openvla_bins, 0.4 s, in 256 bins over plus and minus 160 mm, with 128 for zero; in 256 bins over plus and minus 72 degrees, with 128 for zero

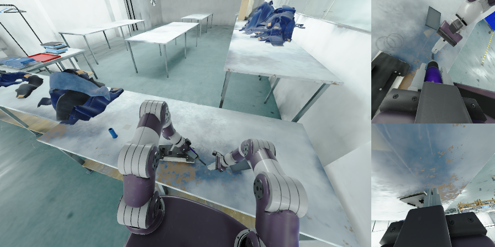R 174 309 867, -55 52 65, -19 67 -71, 2. L 50 194 794, 64 63 44, 17 44 -88, 37. Base. Camera 913, 0 -70 -71

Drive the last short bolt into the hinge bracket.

118 118 123 128 128 128 0 128 128 128 128 128 128 0 128 128 128
